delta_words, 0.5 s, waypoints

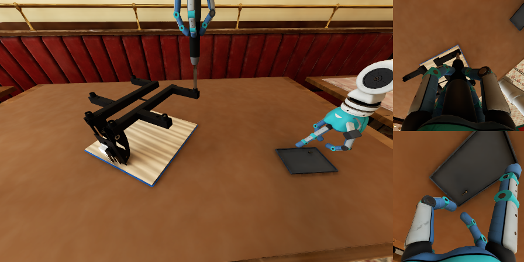R 412 316 289, 0 100 0, -15 0 99, 15, tips 0 -14 111, 93 0 111, 0 14 111, -96 0 108. L -5 36 436, 3 100 0, 99 -3 -12, 22, tips 0 17 122, 17 0 123, 0 -18 122, -17 0 123. Base. Head 12 42. Camera 1123, 0 67 74, 100 0 0

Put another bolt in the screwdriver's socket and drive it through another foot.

R right 0 open 1t500500500i503500498m500500500r500500500 L down 4 away 1 close 15t500472481i458496464m502540464r540495467 B500500500 E501500
